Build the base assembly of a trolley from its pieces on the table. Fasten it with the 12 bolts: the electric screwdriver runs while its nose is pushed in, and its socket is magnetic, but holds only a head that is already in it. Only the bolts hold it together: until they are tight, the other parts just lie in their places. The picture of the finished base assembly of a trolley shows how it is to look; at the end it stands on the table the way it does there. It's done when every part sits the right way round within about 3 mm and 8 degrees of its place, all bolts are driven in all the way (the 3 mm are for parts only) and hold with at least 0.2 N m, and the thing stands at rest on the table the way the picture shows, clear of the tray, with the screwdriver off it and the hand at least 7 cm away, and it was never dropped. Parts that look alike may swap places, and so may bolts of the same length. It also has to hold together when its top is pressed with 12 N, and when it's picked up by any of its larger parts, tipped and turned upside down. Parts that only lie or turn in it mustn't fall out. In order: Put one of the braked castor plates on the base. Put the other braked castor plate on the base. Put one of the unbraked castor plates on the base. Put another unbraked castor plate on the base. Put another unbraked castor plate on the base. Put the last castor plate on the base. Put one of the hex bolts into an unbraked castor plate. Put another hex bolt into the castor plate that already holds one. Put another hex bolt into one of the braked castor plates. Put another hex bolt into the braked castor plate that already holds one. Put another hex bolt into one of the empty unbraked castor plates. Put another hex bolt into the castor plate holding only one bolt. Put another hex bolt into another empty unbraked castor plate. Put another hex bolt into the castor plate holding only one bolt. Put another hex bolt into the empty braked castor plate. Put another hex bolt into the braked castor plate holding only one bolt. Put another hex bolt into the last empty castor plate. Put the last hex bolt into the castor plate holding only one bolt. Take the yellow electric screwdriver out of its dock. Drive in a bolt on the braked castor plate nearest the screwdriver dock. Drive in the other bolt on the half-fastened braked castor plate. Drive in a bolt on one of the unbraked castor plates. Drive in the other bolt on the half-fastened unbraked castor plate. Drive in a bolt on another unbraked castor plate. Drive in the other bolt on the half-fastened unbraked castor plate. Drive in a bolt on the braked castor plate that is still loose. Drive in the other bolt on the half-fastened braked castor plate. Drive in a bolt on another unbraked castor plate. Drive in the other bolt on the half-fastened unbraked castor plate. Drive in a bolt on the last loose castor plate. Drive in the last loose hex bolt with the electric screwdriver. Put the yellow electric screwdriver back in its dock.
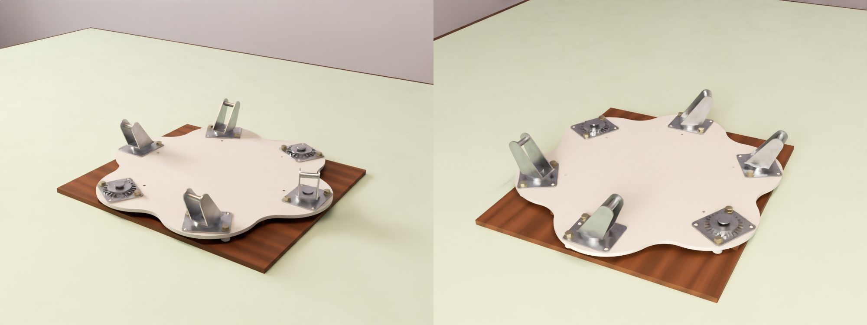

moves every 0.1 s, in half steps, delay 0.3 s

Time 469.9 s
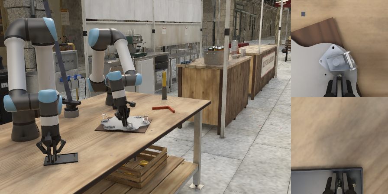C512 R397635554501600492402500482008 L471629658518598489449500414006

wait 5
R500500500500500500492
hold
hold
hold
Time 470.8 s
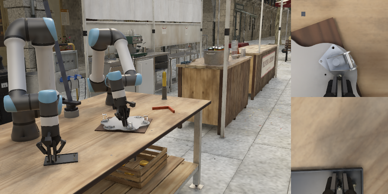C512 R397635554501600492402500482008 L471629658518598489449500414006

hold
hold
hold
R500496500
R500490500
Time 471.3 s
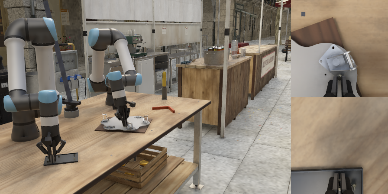C512 R397635554501600492402500482003 L471629658518598489449500414006

R500484500
R498478499
R498480499
R498488499
hold
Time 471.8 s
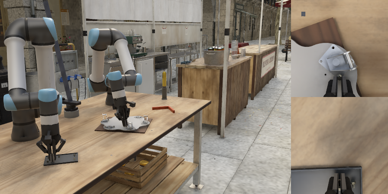C512 R397633554501600492402500482003 L471629658518598489449500414006

hold
hold
R500498500
hold
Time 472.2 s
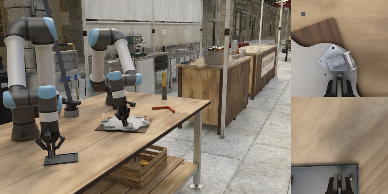C512 R397630553501600492402500482003 L471629658518598489449500414006

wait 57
R502498501
R505492507503502497500
R510486519509506495500 L501502498
R517484535518510491500 L500504500
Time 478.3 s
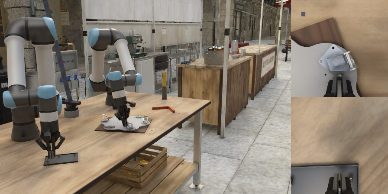C512 R397630554501600492402500482003 L471629658518598489449500414006

R528484554526514488500 L500504500
R536488572534518484500 L500504500
R539494584542520483500 L500504500
R539498590547522482500
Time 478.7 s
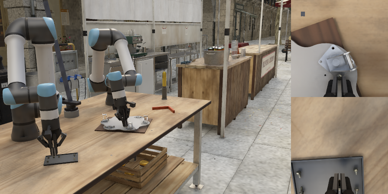C512 R399628558505600498401505486003 L471630657518598489449500414006

R541498589548522483500 L500502500
R544494588550522484500
R544492588553520487500 L500502500500500500514
R542490587551518488500 L500502500500500500506
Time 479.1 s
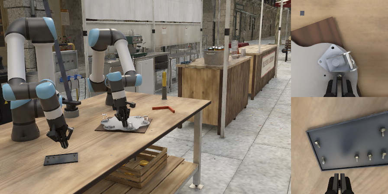C512 R408626575518595524402518505003 L471630657518598489449500414006

R541490589552518491500
R541490589553516492500
R542492590555516494500 L498496499
R544492588554514495500 L497490500
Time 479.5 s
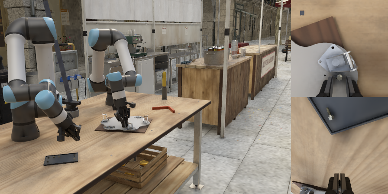C512 R417625594533579552406522527003 L471631657518598489449500414011

R540492583551510495500 L496480502
R532492571545508496500 L495470503
R525494552535508498500 L487460500500504500500
R516496534524504499500 L478454495500512500500
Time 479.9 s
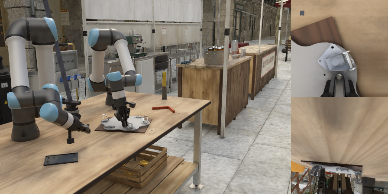C512 R427623614543553573411511544003 L471630657518598489449500414012

R509498520514502499500 L466450482502522501500
L454454467503536503500
L446460455502548501500
L437464450500556503500
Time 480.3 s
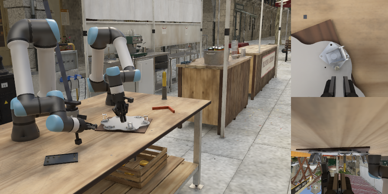C512 R433621625548532582413501550003 L468621657518598488445500416012

L430470447500562503500
L431474442499562502500
L434482445497558500500
L434486448496556499500
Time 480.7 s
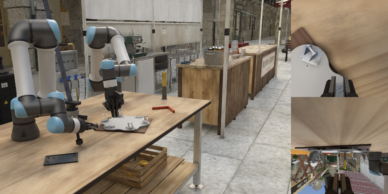C512 R433621626548530583414500550003 L456612649512598484420500440012

L446494455496546499500
L461504465497534500500
L480512478497520500500
L489516491499508502500
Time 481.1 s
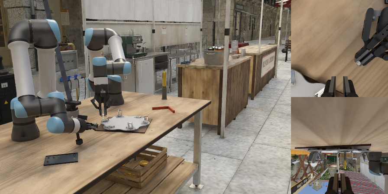C512 R433621626548530583414500550003 L441608637504598480402500481012

L495512496499502502500
hold
hold
hold
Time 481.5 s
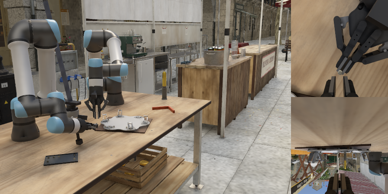C512 R433621626548530583414500550003 L435609632501598478400500498012

hold
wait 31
L500504500
L502508501
L502514501
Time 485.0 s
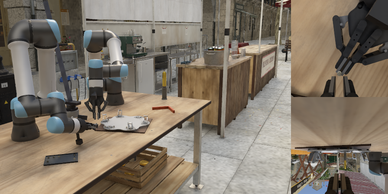C512 R433621626548530583414500550003 L435610631500597478400500499012

L501516498
L498516499
L498512499
L498510499
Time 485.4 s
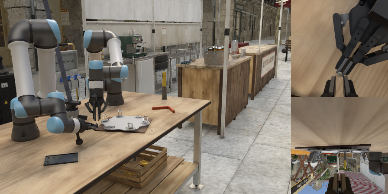C512 R433621626548530583414500550003 L435612632500597478400500498012

L500508500
hold
hold
hold
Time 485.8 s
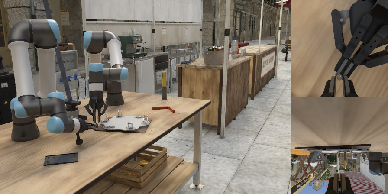C512 R433621626548530583414500550003 L435615631500597478400500498012

hold
hold
hold
hold
L500500500500500500488
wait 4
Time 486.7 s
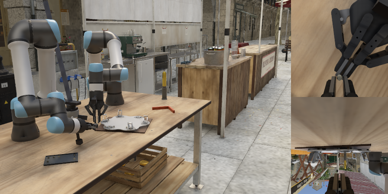C512 R433621626548530583414500550003 L435615631500597478400500498006

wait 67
R500498500500500500514
R500498500500500500506
hold
hold
hold
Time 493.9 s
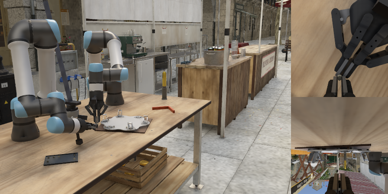C512 R433621626548530583414500550005 L435615631500597478400500498005

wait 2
R497500497
R494498492 L500498500
R489496478496500499500 L500494500500502500500
R487496466490498499500 L503486500
